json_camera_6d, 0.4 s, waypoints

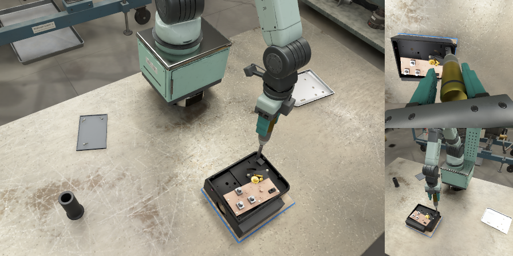R 202 -10 775, 2 62 78, 65 -60 46, 47. Camera 829, 8 -60 -80
{"arm": {"position": [0.202, -0.010, 0.775], "rotation": [-0.761, -0.496, 0.418, 0.649, -0.604, 0.463], "gripper": 0.047}}

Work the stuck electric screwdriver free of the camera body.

{"arm": {"position": [0.201, -0.010, 0.775], "rotation": [-0.765, -0.492, 0.416, 0.644, -0.609, 0.464], "gripper": 0.046}}
